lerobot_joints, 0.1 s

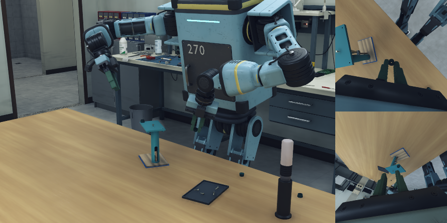R joints 86 65 -85 116 106 -55 -84, 408 -196 273, 8 62 -78, -78 -45 -43, 24. L joints 78 51 -99 129 -109 59 -67, 282 124 142, -7 -36 -93, -57 78 -26, 16. Torso joints 511. Base. Camera 1469 1200 650, -67 -69 -27, -72 70 -1
{"right_j1.pos": 86.1, "right_j2.pos": 65.2, "right_j3.pos": -84.5, "right_j4.pos": 115.8, "right_j5.pos": 105.9, "right_j6.pos": -55.1, "right_j7.pos": -84.3, "right_grip.pos": 22, "left_j1.pos": 78.4, "left_j2.pos": 50.7, "left_j3.pos": -99.2, "left_j4.pos": 129.1, "left_j5.pos": -108.7, "left_j6.pos": 59.3, "left_j7.pos": -67.1, "left_grip.pos": 14, "t1.pos": 510.7, "forward.pos": 0.0, "left.pos": 0.0, "turn_left.pos": 0.0}

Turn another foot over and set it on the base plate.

{"right_j1.pos": 79.1, "right_j2.pos": 64.4, "right_j3.pos": -79.9, "right_j4.pos": 112.5, "right_j5.pos": 118.8, "right_j6.pos": -47.0, "right_j7.pos": -98.8, "right_grip.pos": 22, "left_j1.pos": 78.5, "left_j2.pos": 53.3, "left_j3.pos": -94.8, "left_j4.pos": 126.7, "left_j5.pos": -95.2, "left_j6.pos": 49.4, "left_j7.pos": -76.2, "left_grip.pos": 0, "t1.pos": 511.1, "forward.pos": -0.1, "left.pos": 0.1, "turn_left.pos": 0.0}
